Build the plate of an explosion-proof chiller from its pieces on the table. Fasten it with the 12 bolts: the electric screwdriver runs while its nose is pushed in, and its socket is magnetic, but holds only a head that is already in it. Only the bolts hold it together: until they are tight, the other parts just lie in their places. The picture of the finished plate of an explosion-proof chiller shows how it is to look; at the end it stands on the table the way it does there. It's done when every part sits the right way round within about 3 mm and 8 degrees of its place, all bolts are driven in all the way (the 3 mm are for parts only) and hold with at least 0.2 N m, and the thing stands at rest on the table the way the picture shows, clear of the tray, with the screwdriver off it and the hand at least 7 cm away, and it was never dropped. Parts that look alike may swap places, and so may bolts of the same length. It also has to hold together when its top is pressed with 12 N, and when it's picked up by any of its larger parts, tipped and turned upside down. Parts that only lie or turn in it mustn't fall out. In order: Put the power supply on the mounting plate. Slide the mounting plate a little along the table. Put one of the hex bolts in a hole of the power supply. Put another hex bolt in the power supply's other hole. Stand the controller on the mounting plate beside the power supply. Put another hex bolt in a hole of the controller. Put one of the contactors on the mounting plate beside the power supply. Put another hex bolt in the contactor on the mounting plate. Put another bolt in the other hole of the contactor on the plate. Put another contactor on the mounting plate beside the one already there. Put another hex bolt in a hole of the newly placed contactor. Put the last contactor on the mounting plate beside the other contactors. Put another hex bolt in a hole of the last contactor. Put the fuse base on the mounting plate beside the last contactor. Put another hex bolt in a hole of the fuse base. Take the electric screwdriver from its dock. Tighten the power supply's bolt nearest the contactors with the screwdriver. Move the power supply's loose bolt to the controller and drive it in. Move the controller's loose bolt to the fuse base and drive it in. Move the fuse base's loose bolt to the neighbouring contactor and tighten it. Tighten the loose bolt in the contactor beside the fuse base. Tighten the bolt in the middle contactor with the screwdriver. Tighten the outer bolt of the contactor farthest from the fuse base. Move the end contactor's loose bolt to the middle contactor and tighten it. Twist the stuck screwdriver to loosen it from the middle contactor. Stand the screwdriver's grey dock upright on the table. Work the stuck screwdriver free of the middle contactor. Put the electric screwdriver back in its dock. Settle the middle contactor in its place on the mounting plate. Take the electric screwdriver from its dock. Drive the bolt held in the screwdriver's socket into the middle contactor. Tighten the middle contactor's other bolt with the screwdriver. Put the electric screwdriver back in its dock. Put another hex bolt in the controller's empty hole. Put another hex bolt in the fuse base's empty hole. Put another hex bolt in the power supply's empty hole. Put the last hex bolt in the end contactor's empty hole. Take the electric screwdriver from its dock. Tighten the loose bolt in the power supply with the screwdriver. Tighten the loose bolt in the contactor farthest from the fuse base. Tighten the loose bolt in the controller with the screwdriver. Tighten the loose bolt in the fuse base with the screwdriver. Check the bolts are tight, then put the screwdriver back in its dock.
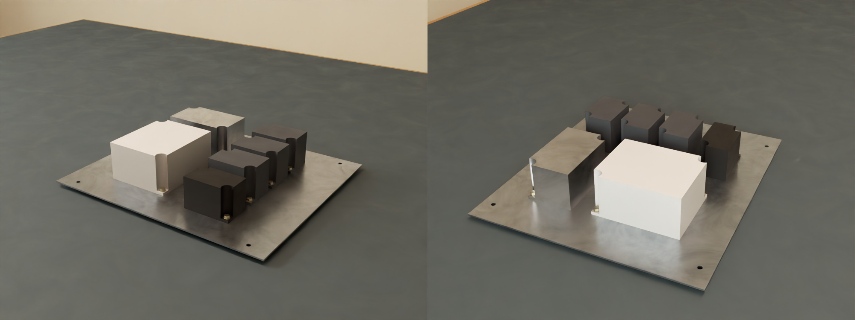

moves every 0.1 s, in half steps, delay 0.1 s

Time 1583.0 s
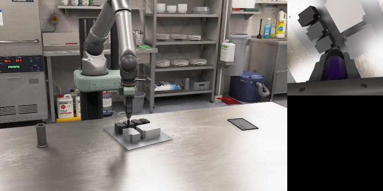C517 R483620573499599513510513401031e468492622

hold
hold
R494504500
R493502501504500502500
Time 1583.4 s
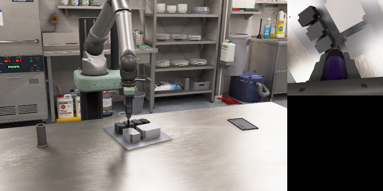C517 R483620573499599513510513401031e468492622

R494502502
R494502502504500502500
R494500502504500502500
R493500501504500502500
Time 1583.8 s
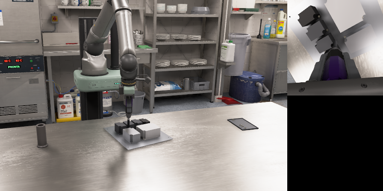C517 R483620574499599511511511401031e468491624

R494500502
R494498502504500502500
R495498504503500503500
R497496503
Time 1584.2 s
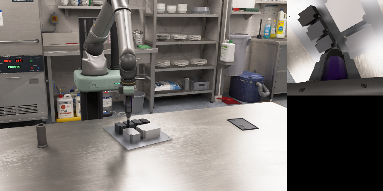C517 R483619574499599511511511401031e467491624

hold
R496496501504500502500
hold
hold
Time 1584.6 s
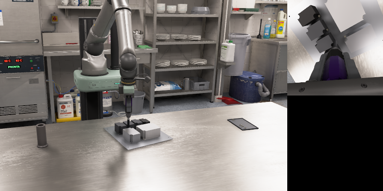C517 R483619574499599510511510401031e467490624

hold
hold
R497498500
hold
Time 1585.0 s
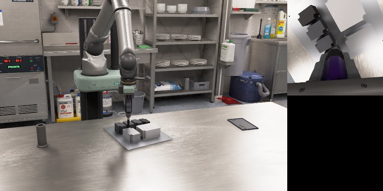C517 R483619574499600509511510401031e468490625

hold
hold
hold
hold
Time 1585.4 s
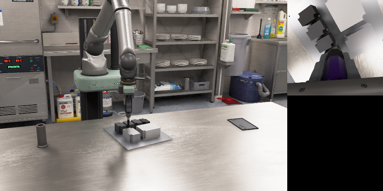C517 R483619574499600509511509401031e468490625

hold
hold
R497496500
hold
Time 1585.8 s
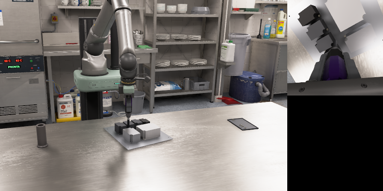C517 R483619574499600510511510401031e468490625

R497494500
R499492498
R499490498
R498488504
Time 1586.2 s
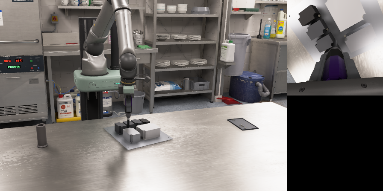C517 R483619574499599511511511401030e468491624

R498488501
R499486498
R497486500
hold
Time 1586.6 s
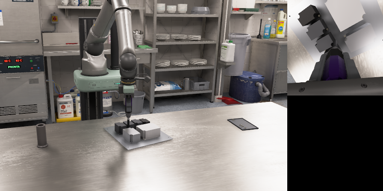C517 R483619574499599510511510401030e468490625

hold
hold
hold
hold
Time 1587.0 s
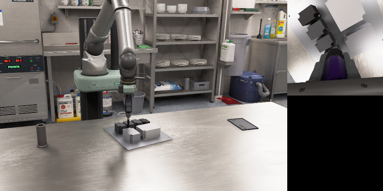C517 R483619574499600509511509401031e468490625

hold
hold
hold
hold
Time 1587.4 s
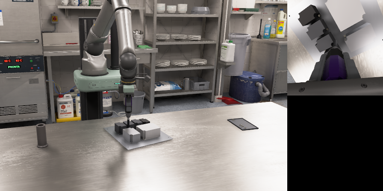C517 R483619574499600509511509401031e468490625

hold
hold
hold
hold
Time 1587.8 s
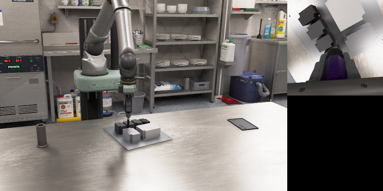C517 R483618574499600510511510401031e468490625

R498490501504500502500
R498492501501500502500
R498494504
R497496503503500500500
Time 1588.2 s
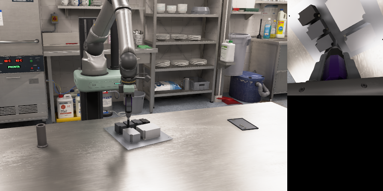C517 R483618575498600508511508401031e468490626

R498498504
R497500503503500500500
R497500503
hold
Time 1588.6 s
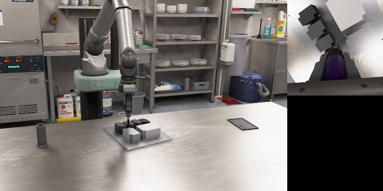C517 R483618575498600507511507401030e468489626

hold
hold
hold
hold
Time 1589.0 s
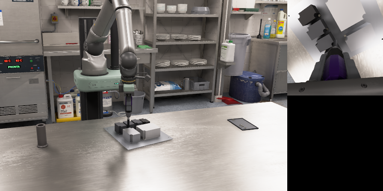C517 R483618575498600507511507401030e468489627

hold
R497504503
R497500503
hold
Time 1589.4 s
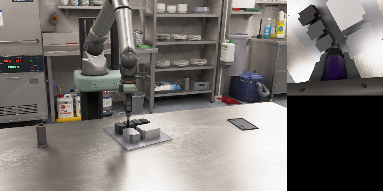C517 R483618575498600507511507401030e468489627

R497502503
hold
R498502501503502500519
R497504503
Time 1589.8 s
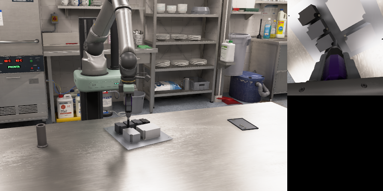C517 R483618575498600507511507401031e468489627

R498502501
hold
hold
hold
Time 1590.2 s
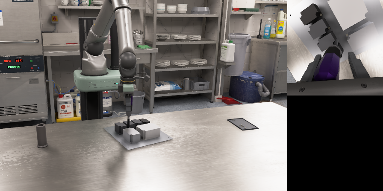C517 R482618576498600508510508401051e468489626

hold
hold
hold
hold
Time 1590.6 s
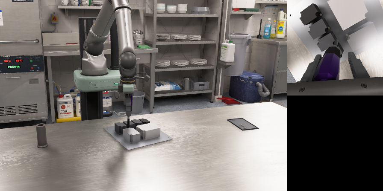C517 R482618576498600508510508401051e468489627

hold
hold
hold
hold
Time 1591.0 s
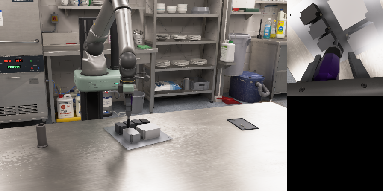C517 R482618576498600508510508401051e468489627

hold
hold
hold
hold
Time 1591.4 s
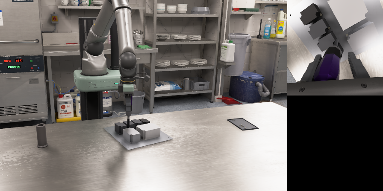C517 R482618576498600508510508401051e468489627

hold
hold
hold
hold
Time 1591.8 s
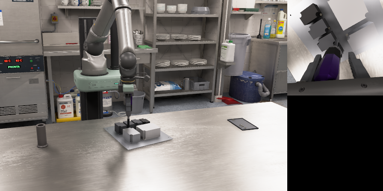C517 R482618576498600508510508401051e468489627

hold
hold
hold
hold
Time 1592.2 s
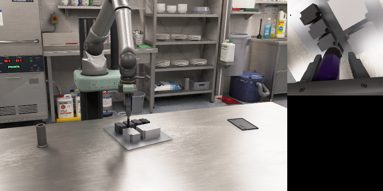C517 R482619576498600508510508401051e468489627

hold
hold
hold
hold
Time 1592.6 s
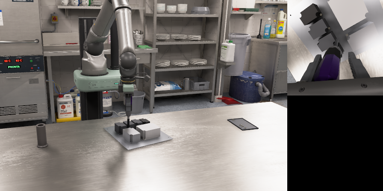C517 R482619576498600508510508401051e468489627

hold
hold
hold
hold
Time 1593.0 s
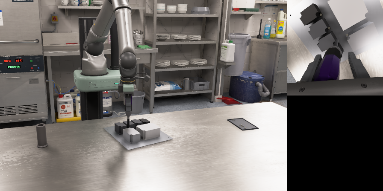C517 R482619576498600508510508401051e468489627

hold
hold
hold
hold
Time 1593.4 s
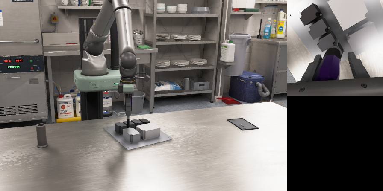C517 R482619576498600508510508401051e468489627

hold
hold
hold
hold
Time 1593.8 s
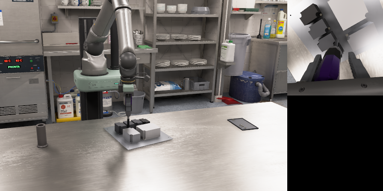C517 R482619576498600508510508401051e468489627

hold
R501500492500498500533
R502498493499496498500
R503496497499492498500
